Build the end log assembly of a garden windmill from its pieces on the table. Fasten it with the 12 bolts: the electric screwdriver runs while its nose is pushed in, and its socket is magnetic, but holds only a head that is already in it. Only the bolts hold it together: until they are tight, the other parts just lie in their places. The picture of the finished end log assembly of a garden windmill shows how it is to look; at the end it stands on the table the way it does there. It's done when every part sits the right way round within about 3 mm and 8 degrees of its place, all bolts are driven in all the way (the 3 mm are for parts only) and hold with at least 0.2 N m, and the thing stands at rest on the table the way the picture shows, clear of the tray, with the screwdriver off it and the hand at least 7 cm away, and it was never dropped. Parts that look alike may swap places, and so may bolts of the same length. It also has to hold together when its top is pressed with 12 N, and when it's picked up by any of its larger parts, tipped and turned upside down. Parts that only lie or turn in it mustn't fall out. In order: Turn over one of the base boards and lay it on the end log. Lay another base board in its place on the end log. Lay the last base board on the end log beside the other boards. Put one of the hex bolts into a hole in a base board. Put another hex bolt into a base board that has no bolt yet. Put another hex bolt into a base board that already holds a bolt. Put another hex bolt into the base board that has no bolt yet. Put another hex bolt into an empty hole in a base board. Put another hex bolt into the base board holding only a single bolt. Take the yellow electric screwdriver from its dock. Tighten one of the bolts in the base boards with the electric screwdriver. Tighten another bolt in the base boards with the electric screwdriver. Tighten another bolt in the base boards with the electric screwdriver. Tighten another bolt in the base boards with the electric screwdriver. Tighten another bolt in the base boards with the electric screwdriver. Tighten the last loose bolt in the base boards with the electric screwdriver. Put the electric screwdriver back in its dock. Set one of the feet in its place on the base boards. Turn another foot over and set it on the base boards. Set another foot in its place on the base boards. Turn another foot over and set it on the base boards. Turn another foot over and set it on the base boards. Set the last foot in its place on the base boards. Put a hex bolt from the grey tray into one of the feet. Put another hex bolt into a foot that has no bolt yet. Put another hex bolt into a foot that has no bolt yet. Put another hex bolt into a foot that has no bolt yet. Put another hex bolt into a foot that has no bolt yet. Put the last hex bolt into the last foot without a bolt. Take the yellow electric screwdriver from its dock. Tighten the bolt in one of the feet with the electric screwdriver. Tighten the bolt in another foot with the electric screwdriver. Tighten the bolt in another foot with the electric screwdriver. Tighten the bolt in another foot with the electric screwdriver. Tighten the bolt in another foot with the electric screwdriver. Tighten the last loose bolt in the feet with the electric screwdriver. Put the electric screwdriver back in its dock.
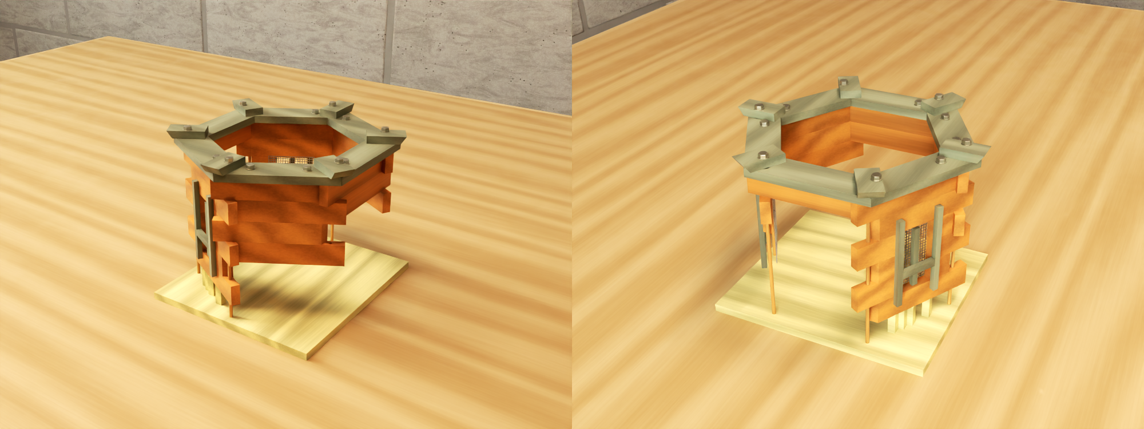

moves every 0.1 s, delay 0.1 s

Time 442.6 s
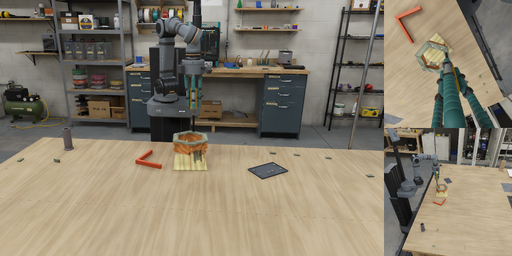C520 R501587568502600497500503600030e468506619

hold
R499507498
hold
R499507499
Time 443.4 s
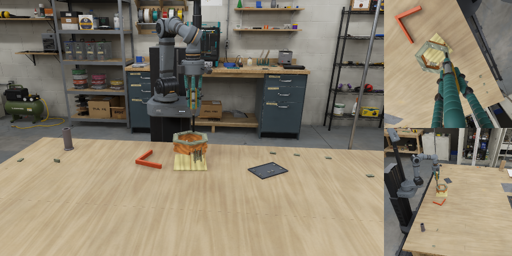C520 R501587568502600497500503600030e469506619

R499508499
hold
hold
hold
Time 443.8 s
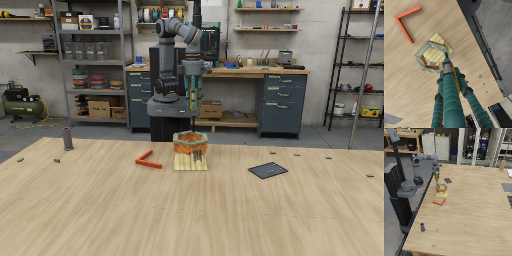C520 R501588568502600497500503600030e469506619

hold
hold
hold
hold
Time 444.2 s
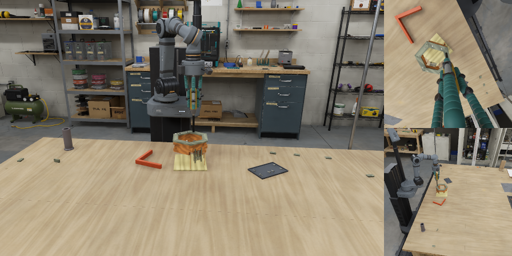C520 R501588568502600497500503600030e469506618

R500507498
R500508498
hold
hold
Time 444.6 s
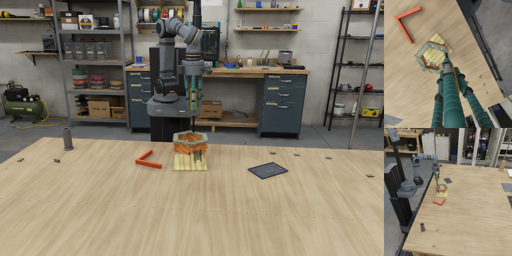C520 R501588568501600497500503600030e469506618

R500507499
hold
hold
hold
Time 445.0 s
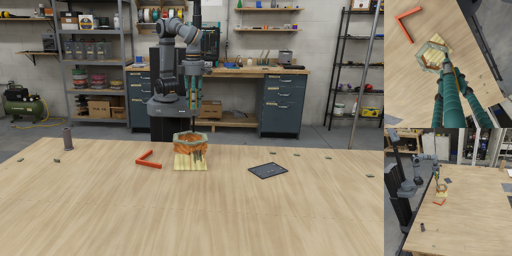C520 R501588568501600497500503600030e469506618

hold
hold
hold
R499506498
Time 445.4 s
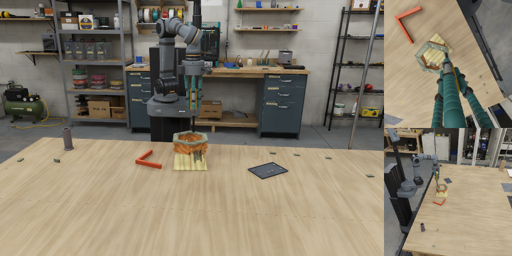C520 R501588568501600497500503600030e469506618

R499502499
R499499497502500500500
R499499491507500500500
R499501485512500499500
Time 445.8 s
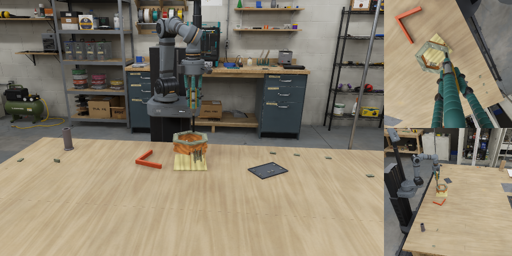C520 R501587567502600500500500600030e469506618

R498503481514500499500
R498503481514501499500
R498504482512501499500
R499505484511500499500
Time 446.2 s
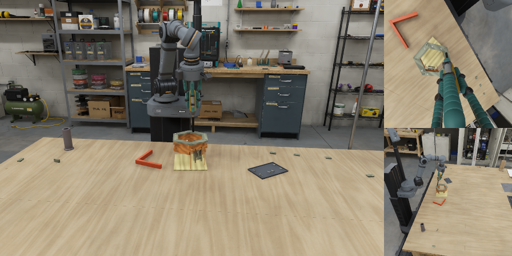C520 R500588560503597523500477597030e474510598

R499505485510500499500
R499504487508500499500
R499501491
R498498494499500500500
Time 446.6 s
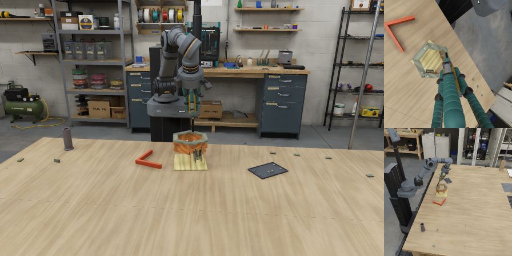C520 R500589554504592540499460592030e477519581

R498496494500500500500
R499494494502498498500
R500488494499491495500
R499482494494482493500
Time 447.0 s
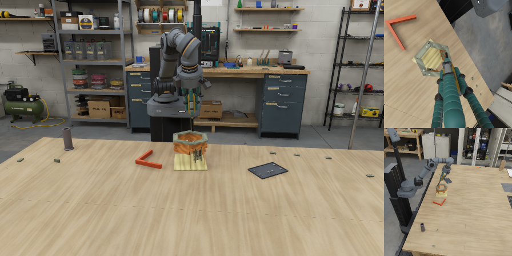C520 R499587551505592540496460592030e477521578

R499484490490475491500
R500490485488471490500
R499494482489470491500
R499494482489469492500
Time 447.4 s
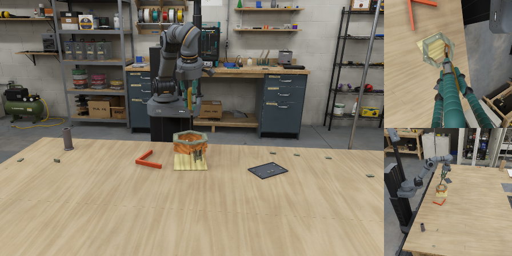C520 R499582546504596527456477587030e476519581

R499495483488468493500
R499496484488468494500
R499497484489470496500
R499497485490473497500
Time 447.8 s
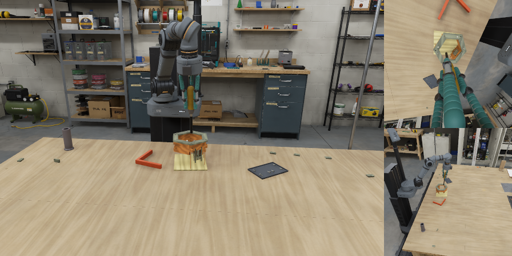C520 R498580539504599512419496558030e475517584

R500498487492477499500
R500499491494481500500
R499501493496487500500
R499502495497493499500
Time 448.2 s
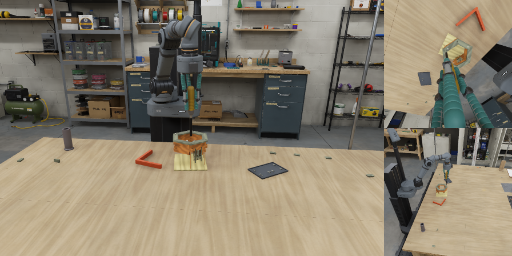C520 R498580534503600502404502529030e474516586

R499501498498497500500
R500500500
R501499501500500500500
hold
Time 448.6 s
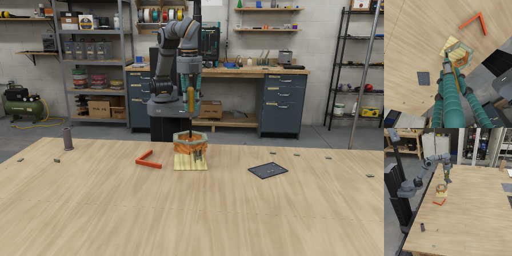C520 R498580533503600500403503524030e473516586

hold
hold
R500500500
hold
hold
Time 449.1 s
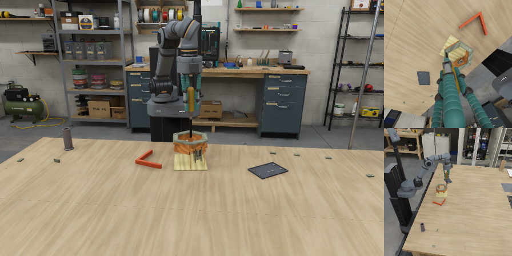C520 R498580533503600500403503525030e473516586

hold
hold
hold
hold
hold
hold
R500499500
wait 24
R502501503
R505502505501500500500
R507503505
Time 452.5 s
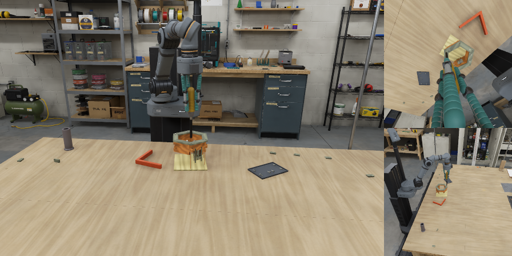C520 R499581533503600500403503525030e473516587

R507504505
R505504504
R504504503
R502504502
